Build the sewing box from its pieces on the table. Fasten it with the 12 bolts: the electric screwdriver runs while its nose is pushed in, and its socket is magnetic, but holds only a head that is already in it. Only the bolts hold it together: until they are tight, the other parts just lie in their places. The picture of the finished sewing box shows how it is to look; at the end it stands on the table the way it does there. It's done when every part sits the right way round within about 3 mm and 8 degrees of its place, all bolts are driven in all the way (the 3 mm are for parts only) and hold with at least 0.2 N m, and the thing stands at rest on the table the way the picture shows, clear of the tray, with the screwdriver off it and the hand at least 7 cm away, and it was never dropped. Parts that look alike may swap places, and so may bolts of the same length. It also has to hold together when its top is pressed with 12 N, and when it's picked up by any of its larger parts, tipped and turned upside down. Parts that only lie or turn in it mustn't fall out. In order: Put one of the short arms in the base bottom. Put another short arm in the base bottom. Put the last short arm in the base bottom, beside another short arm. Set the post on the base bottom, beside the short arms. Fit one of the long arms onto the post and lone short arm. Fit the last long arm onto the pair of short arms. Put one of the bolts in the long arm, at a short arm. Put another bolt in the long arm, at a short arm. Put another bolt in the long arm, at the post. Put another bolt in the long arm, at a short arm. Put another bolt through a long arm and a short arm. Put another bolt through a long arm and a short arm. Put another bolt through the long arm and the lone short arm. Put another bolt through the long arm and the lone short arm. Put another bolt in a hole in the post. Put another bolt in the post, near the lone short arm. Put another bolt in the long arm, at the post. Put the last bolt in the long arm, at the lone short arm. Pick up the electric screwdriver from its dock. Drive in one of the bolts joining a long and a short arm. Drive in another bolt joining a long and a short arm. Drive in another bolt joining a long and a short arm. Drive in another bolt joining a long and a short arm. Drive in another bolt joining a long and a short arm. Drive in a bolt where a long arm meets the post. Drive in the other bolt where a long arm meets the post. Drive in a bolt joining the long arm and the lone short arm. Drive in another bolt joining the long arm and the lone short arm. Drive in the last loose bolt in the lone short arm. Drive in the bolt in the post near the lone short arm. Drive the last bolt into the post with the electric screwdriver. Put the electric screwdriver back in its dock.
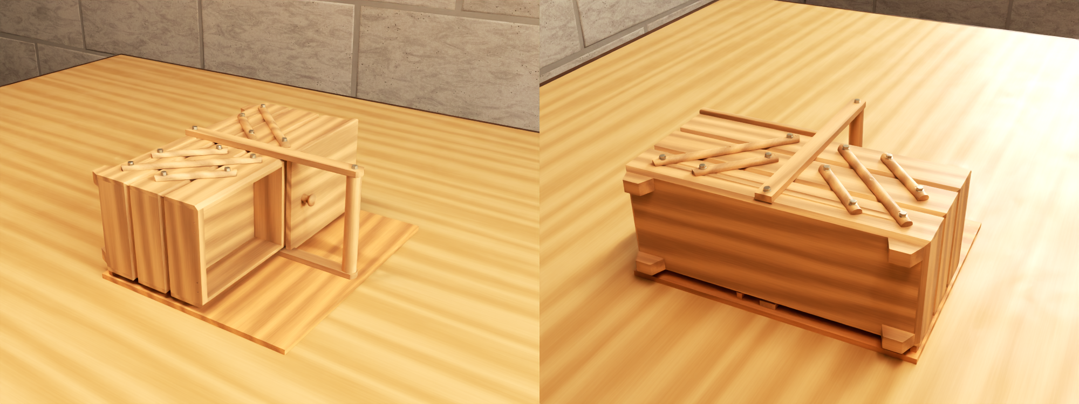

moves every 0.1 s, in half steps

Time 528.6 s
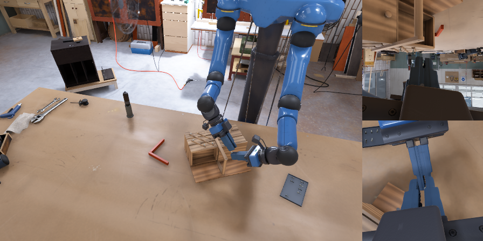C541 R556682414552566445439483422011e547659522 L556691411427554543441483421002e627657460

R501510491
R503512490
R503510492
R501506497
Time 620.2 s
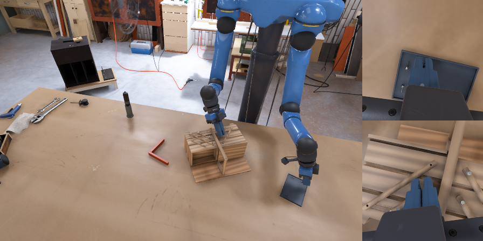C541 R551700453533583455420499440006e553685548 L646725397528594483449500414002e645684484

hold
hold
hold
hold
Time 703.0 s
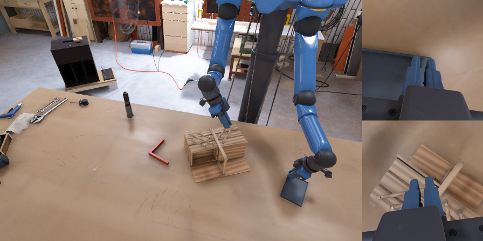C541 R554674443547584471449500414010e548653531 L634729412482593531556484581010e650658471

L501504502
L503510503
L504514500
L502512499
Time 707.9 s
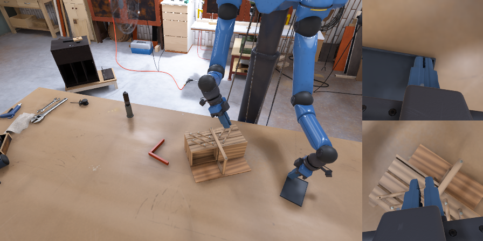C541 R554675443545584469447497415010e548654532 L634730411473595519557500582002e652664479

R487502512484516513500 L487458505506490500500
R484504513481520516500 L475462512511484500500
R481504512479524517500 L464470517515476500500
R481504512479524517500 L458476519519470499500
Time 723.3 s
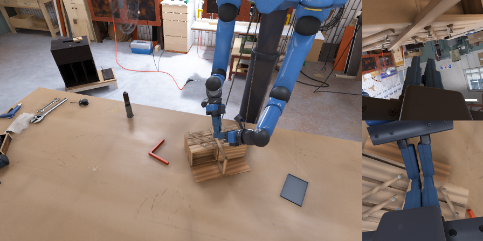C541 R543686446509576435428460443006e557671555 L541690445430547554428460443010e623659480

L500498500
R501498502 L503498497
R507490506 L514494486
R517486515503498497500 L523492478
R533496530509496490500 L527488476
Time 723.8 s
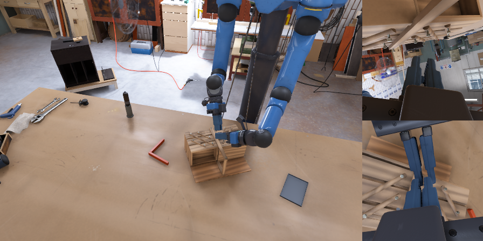C541 R545684447510576436428461443006e557672555 L543689442430547554428460443010e624658479

R549510543515494483500 L526488479
R562518553520492479500 L514492488
R567520559523492476500
R568522561523492476500
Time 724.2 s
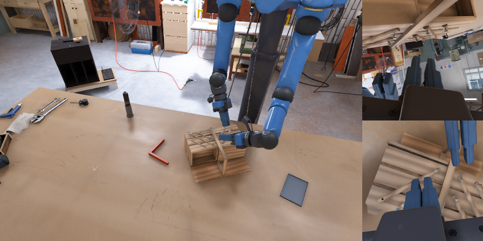C541 R558687458524582447426480435006e559674559 L547688439430547554428460443010e625657477

R562522559522492478500
R551524546517494483500
R536526531512496487500
R519526516
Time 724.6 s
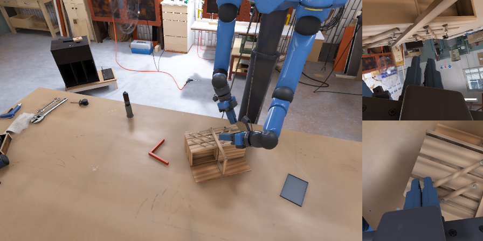C541 R569693468537583459428498431006e561676564 L547688439430547554428460443010e625657477

R507524506504498499500
R503514501
R500504500
hold
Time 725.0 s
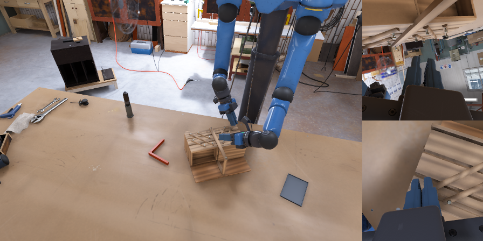C541 R570696469538584461429500430006e561676565 L547688439430547554428460443010e625657477

hold
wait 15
R500502500
R501506502
R501508502
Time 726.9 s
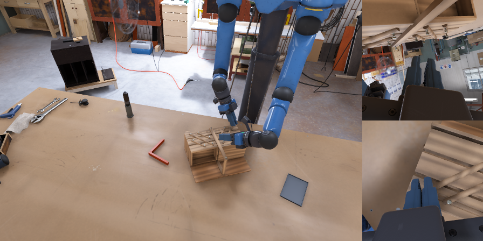C541 R570697469538584461429500430006e561676565 L547688439430547554428460443010e625657477

R501506502
R501504502
R501504502
R501504502
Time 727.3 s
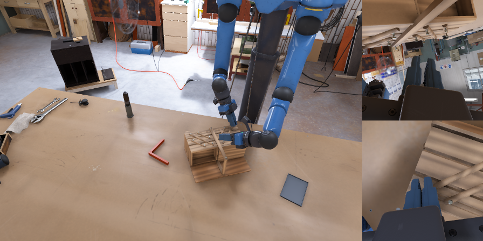C541 R570698470538584461429500430006e561676566 L547688439430547554428460443010e625657477

R500506500
hold
hold
hold
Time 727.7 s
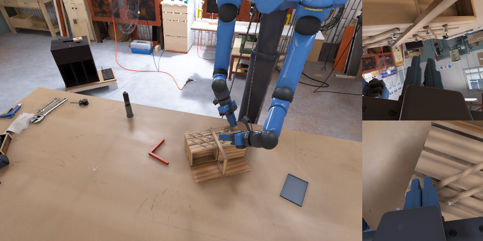C541 R570699469538584461429500430006e561676566 L547688439430547554428460443010e625657477

hold
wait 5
R500500500
R500502500
R502502499
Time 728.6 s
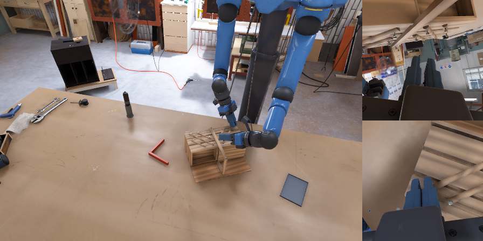C541 R570699469538584461429500430006e561676566 L547688439430547554428460443010e625657477

R502504499
hold
R501502502
R501502502
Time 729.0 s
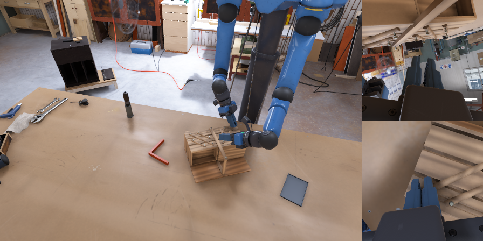C541 R570700469538584461429500430006e561676566 L547688439430547554428460443010e625657477

hold
R500502500
hold
hold
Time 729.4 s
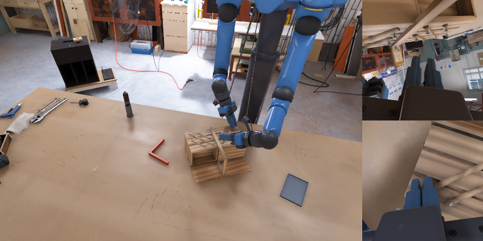C541 R570700469538584461429500430006e561676566 L547688439430547554428460443010e625657477

hold
hold
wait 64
R501502502500500500514
R501502502500500500504
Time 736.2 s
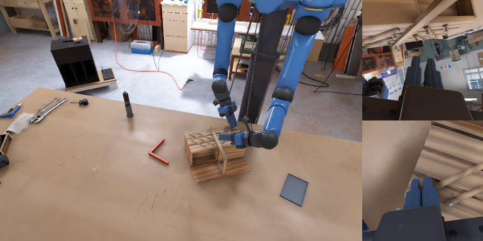C541 R570700469538584461429500430006e561677566 L547688439430547554428460443010e625657477

R501496502
R501480502500500500500
R490466497499500503540
R463468489497498508500
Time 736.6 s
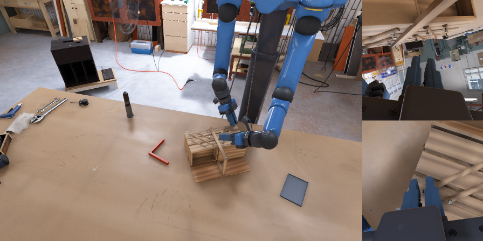C541 R569696469538584460429499430010e561676565 L547688439430547554428460443010e625657477

R439476482496494512500
R418480477496492517500
R406482480496492521500 L500500500
R397482485496492521500
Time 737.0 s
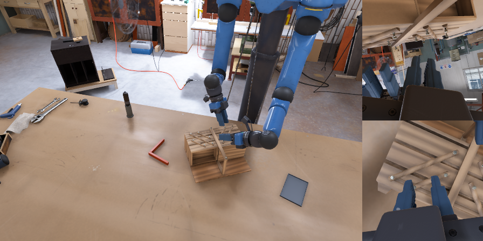C541 R552691465529586459433488427034e556673558 L547688439430547554428460443010e625657477

R396482492497492520500
R395480497497492520500
R394478499500492522500
R397478501502492521500
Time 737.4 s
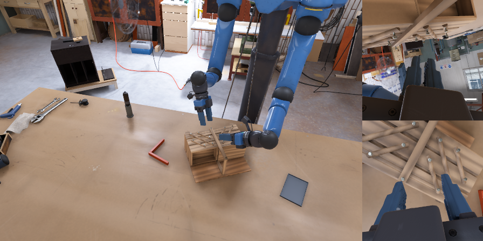C541 R528687464519590459441477423056e548669553 L547688439430547554428460443010e625657477

R401480505501492519500
R403478515503492518500
R404476524505492517500
R404476530505492517500
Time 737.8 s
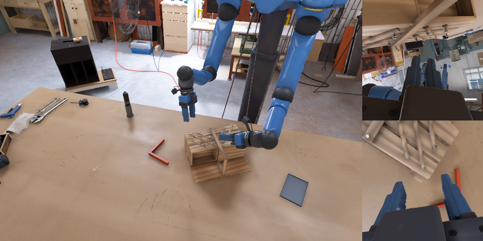C541 R507682466509592463450472418056e539664549 L547688439430547554428460443010e625657477

R403480532507492517500
R403484532508490514500
R406486534506490515500
R405488538507492517500
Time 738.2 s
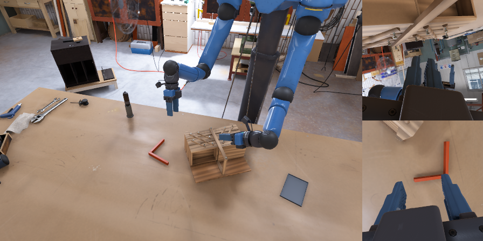C541 R485679473501594467460470414056e529659548 L547688439430547554428460443010e625657477

R405490542509492516500
R404494545508490514500
R406500546510490513500
R409506552510490513500
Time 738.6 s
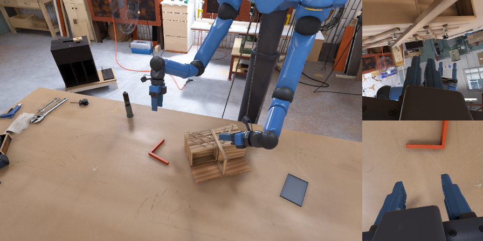C541 R464678483493596473469472409056e520654549 L547688439430547554428460443010e625657477

R413506557510490513500
R417508561511490511500
R421506566513490510500
R425506571513490510500
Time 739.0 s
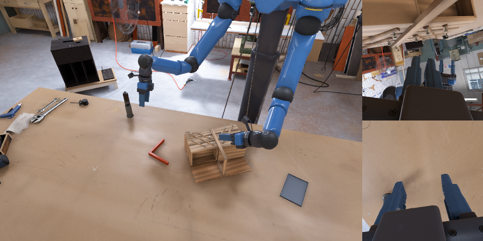C541 R445679496487597481479478405056e512650553 L547688439430547554428460443010e625657477

R426504573512490508500
R429506576513490506500
R432506577516488507500
R435504580515488505500
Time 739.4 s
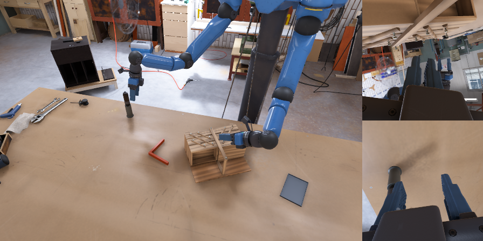C541 R429681513483598489488487401056e505646558 L547688439430547554428460443010e625657477

R438502583515488505500
R445502583514488503500
R456502574512490502500
R472500554507494501500
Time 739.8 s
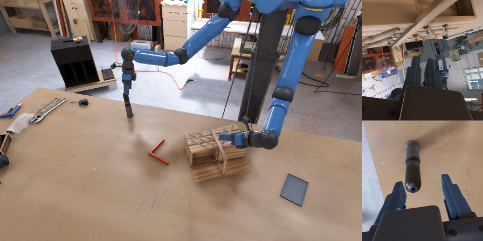C541 R416682530482598498497497400056e498642564 L547688439430547554428460443010e625657477

R485500532505496502500
R492498512
R499498503
hold
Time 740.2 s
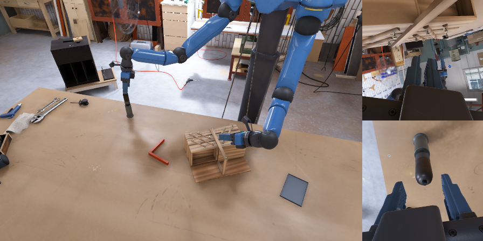C541 R414682535481598500499499400056e497642565 L547688439430547554428460443010e625657477

hold
hold
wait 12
R500502500
R497512499
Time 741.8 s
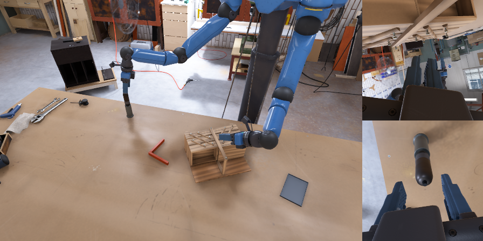C541 R414682535481598500499499400056e498642565 L547688439430547554428460443010e625657477

R495524498
R492538497
R490548497
R490552502
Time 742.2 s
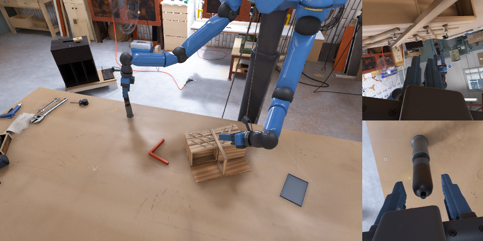C541 R412691534481598500499500400056e497641565 L547688439430547554428460443010e625657477

R491552504
R492550501
R492544501
R492532501
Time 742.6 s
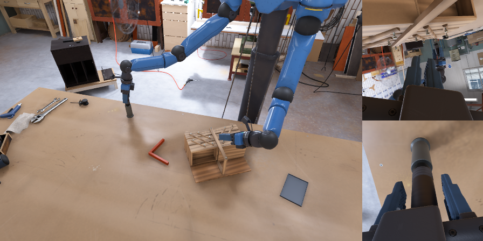C541 R410702534481598500499500400056e496639565 L547688439430547554428460443010e625657477

R496522500
R500512500
hold
hold
R500498500500500500460
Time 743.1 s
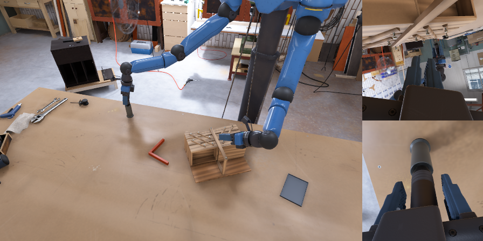C541 R410704534481598500499499400056e495638565 L547688439430547554428460443010e625657477

R500500500500500500460
R500500500500500500460
R500500500500500500460
R500498500500500500461
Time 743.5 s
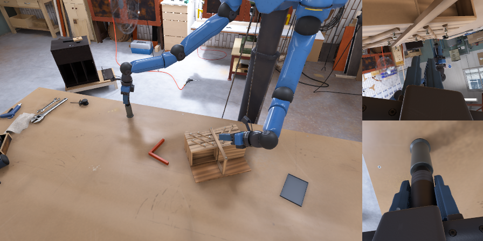C541 R410704534481598500499500400036e495637565 L547688439430547554428460443010e625657477

hold
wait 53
R500496500
R500486500
R501472502
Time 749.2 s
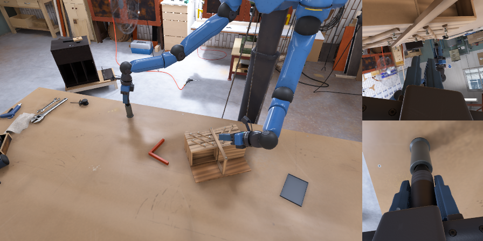C541 R410703534481598500499500400036e495637565 L546688439430547554428460443010e625657477

R501460504
R501450502
R502438499
R502426499
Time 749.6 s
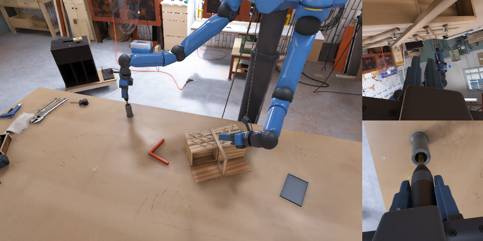C541 R410691534481598500499499400036e495638565 L547688439430547554428460443010e625657477

R500424500
R500430500
R501446502
R500464500
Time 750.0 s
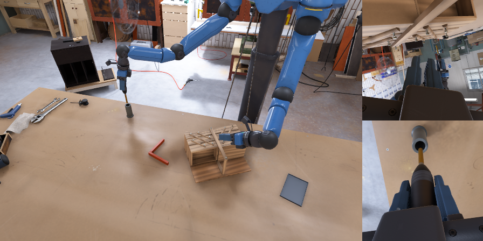C541 R410678535481598500499499400036e494636564 L547688439430547554428460443010e625657477

R502482499
hold
hold
hold
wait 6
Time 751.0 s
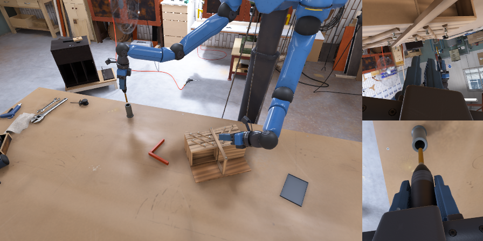C541 R410677534481598500499500400036e494635564 L547688439430547554428460443010e625657477

R501494502 L501496502
R501484502e500488500 L501486502e501490502
R500472500e500474500 L502474499e501476502
R500460500e500462500 L502464499e500464500
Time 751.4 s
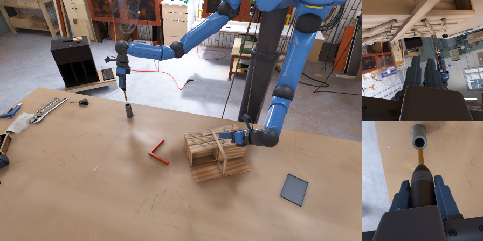C541 R409673534481598500499500400036e493633564 L546684439430547554428460443010e625654477

R503452501e500454500 L503456501e501454502
R503444501e502444499 L501446502e501444502
R503438501e502436499 L501438502e501436502
R502432499e503428501 L501432502e501426502
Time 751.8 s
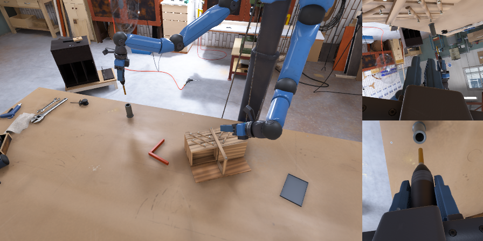C541 R410660534482598500499500400036e493622564 L546671439431547555428460443010e625645477

R500428500e504420500 L502430499e503416503
R503428501e507416501 L503432501e504408505
R503432503e510412504 L503432503e505400507
R503436501e513412506 L501438504e506396509
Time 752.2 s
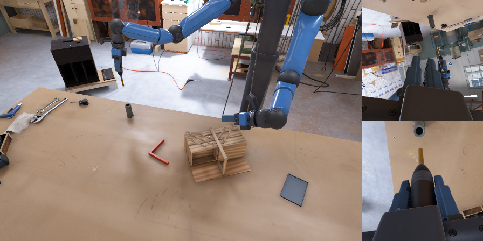C541 R409645534483598500499500400036e492609563 L546656438431547555427461444010e625634476

R503442501e515414505 L501444504e506396510
R505452502e517420506 L503452503e507398512
R505462502e518430508 L503464503e507406512
R504474500e517440506 L503476503e507418512
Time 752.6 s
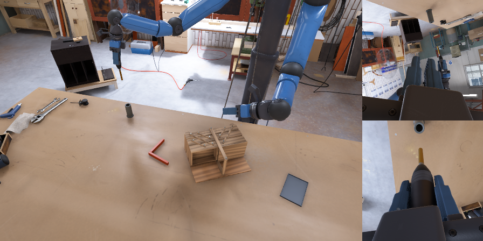C541 R409636534482598500499500400036e492599563 L546647438431547555427461444010e624623476

R503486501e516454507 L503488503e507434512
Re513470506 L503496503e506454510
Re510482504 Le505470507
R503498501
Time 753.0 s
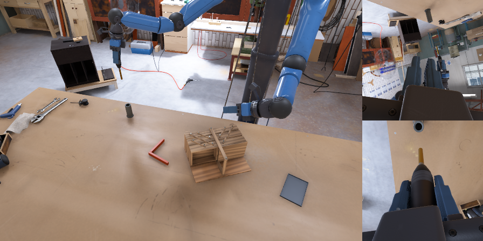C541 R410635534481598500499500400036e493593564 L547646439430547554428460443010e625615477

hold
L500498500
hold
hold
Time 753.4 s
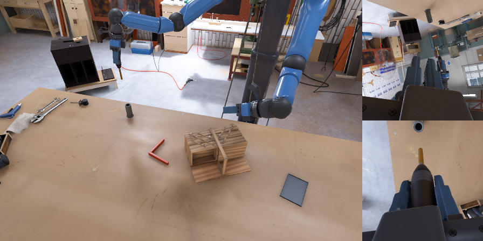C541 R409635534481598500499500400036e494594564 L546646439430547554428460443010e625615477

hold
hold
B500501503
B500502513
B499504529
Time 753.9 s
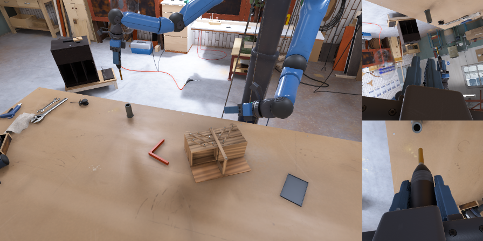C541 R410635531481598499501499400036e494593562 L549646438430547553429460442010e627615477

B499505545
B498507556
B498508563
B498509564
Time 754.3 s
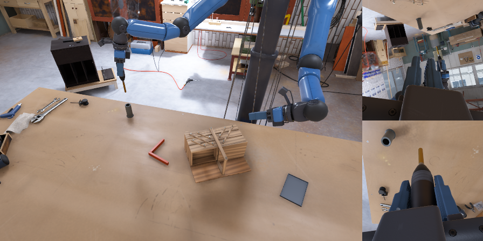C541 R424635496482598496517500401036e501593540 L576646426422547541440460431010e647615478

B499508560
B499506551
B499504537
B499502520
